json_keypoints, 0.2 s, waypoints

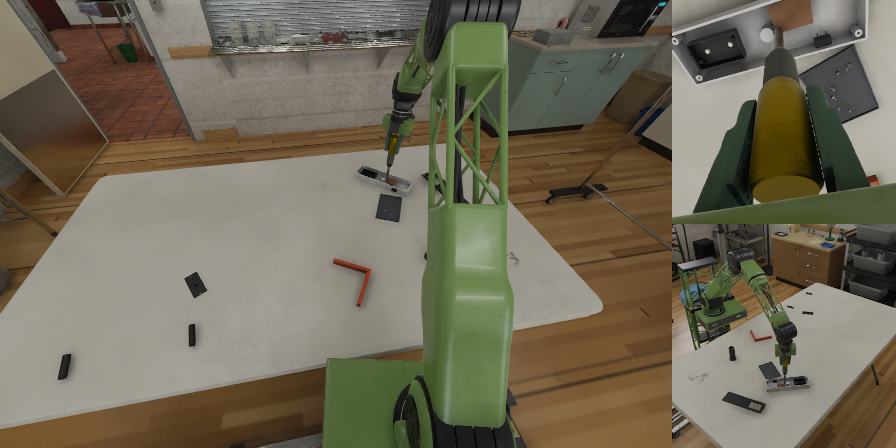R 945 0 171, -12 8 -99, -51 -86 0, 34. Base. Head 2 48. Camera 19 197 747, 67 2 -74, 3 -100 0
{"arm": {"points": [960.3, -9.1, 289.4, 959.4, 23.4, 170.7, 931.4, -23.2, 170.6]}, "base": [0.0, 0.0, 0.000], "head": [0.034, 0.836]}

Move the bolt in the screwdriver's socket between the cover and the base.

{"arm": {"points": [967.4, 2.9, 288.3, 955.2, 14.9, 169.2, 944.9, -2.2, 170.1]}, "base": [-0.1, 0.3, 0.000]}
